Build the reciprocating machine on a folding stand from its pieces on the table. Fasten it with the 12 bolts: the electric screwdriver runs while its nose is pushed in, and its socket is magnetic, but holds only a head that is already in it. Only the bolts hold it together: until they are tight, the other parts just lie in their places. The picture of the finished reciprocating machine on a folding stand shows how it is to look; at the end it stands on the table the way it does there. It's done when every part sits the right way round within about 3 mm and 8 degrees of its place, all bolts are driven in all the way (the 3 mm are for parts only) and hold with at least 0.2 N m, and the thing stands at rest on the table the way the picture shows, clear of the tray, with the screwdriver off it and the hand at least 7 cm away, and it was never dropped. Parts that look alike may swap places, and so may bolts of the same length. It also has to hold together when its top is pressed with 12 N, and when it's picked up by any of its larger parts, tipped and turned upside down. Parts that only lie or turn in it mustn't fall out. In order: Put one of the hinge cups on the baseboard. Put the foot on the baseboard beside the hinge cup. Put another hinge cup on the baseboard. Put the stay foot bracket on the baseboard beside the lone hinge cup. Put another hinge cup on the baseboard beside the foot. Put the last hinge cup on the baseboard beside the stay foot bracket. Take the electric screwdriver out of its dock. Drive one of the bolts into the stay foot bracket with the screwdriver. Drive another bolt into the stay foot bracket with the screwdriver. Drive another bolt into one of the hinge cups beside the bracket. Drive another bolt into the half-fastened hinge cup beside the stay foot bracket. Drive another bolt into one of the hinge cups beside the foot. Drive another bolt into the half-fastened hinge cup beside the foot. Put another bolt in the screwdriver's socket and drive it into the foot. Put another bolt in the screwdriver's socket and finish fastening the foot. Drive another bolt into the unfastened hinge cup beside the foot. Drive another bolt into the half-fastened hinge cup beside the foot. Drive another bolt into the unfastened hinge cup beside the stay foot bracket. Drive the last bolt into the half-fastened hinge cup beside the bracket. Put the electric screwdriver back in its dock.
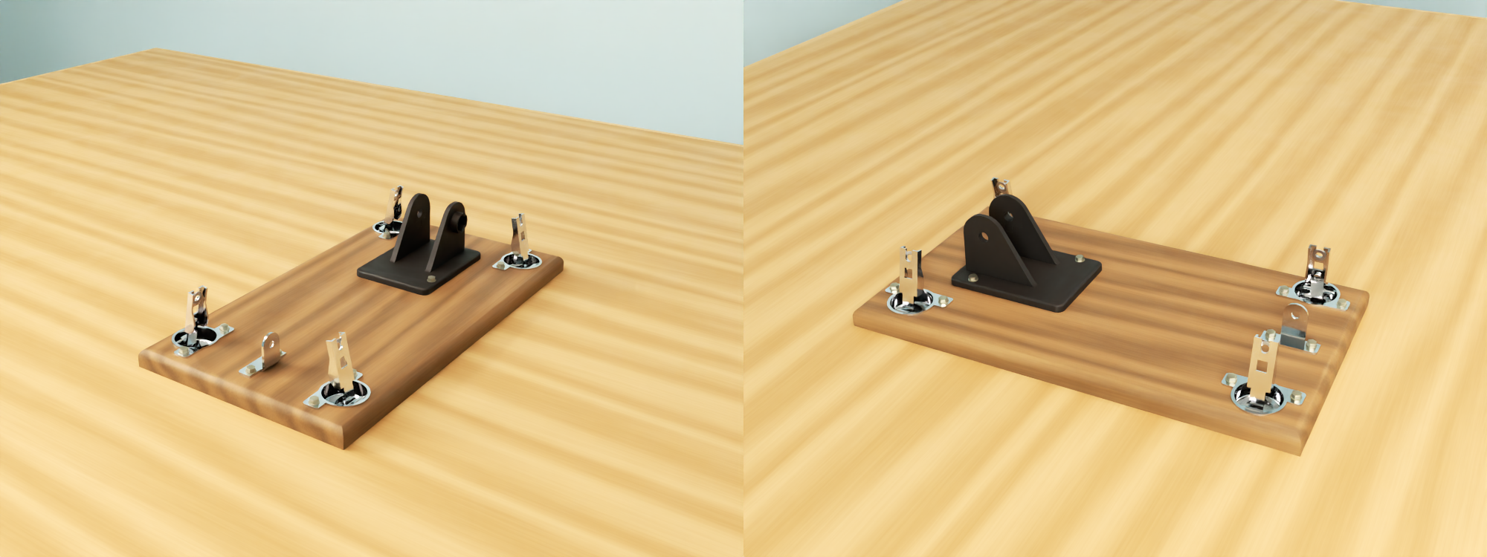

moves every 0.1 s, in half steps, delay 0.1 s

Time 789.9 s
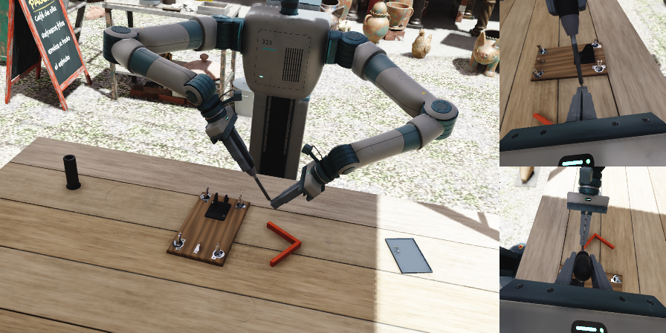C533 R512689545556582489477502403033e410624608 L533720541435575514521500598002e652650568

R508496502
R508496502
R508494502500500500500
R518488500502500513500
R529482498503500525500
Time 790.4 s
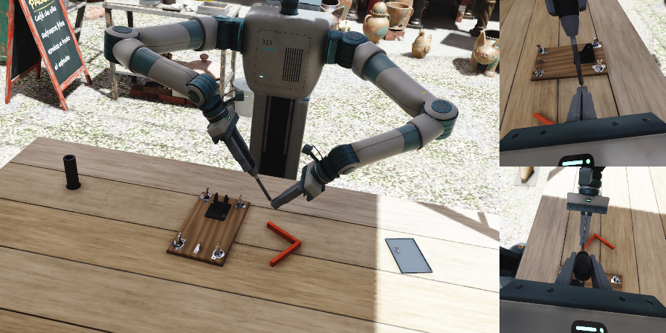C533 R513688545555583489477502403033e412623606 L533720541435575514521500598002e652650568

R527482497504500523500
R519488498503500515500
R508494500
hold
hold
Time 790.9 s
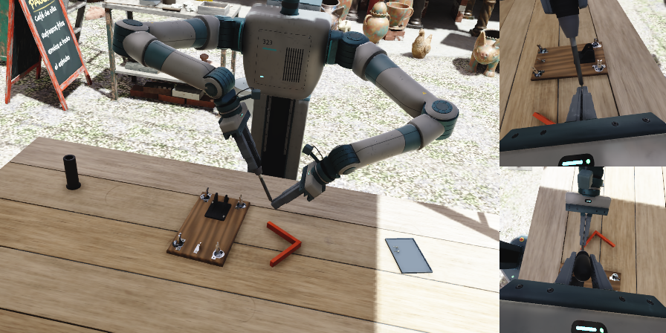C533 R517686544544589491477502403033e419616601 L534720541435575514521500598002e652650568

hold
hold
hold
R502498502500502498500
R500498502513532494500
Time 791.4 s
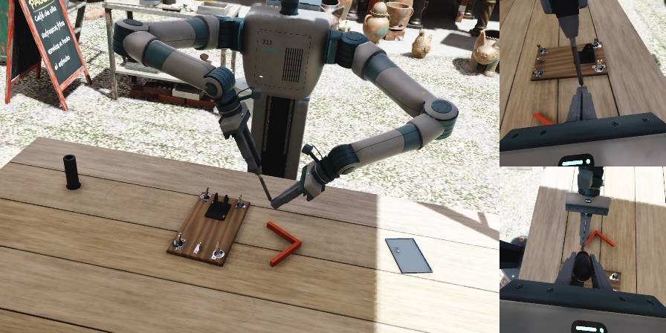C533 R517686544544590491476502403033e419616601 L533720541435575514521500598002e652650568

R498498502532572492500e504480501
R498498502549606489500
R498498502558624487500
R498500500562630488500e514460501
R496498499560630487500
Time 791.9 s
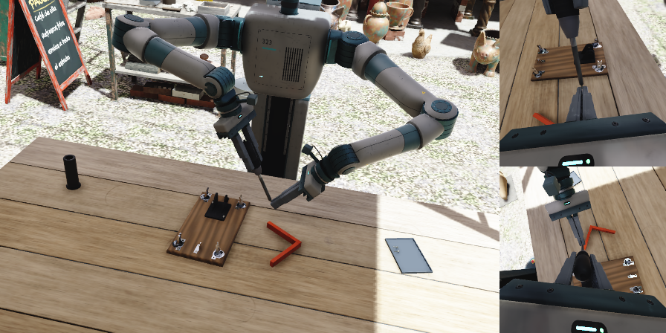C533 R516687544544589491431527433033e420611602 L533720541435575514521500598002e652650568

R496498499547600491500
R496496499527562495500
hold
hold
hold
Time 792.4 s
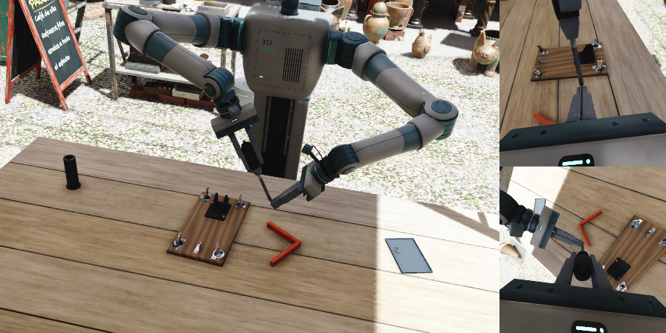C533 R516687544544589491411543485033e421607602 L533720541435575514520500598001e652650568

hold
hold
hold
L501498504
hold
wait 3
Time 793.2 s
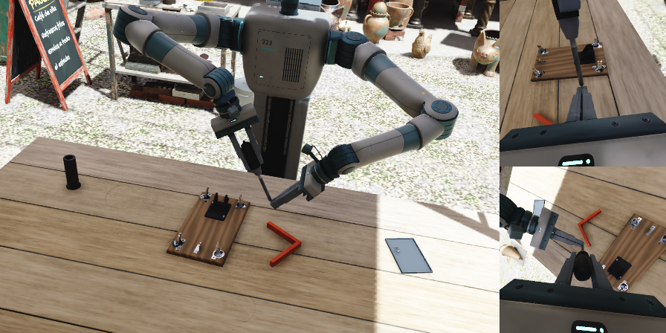C533 R516687544544589491411543485033e421607602 L533720541435575513520500598002e652650568

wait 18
L501500504500500500514
L501500504500500500509
hold
L500498502
hold
hold
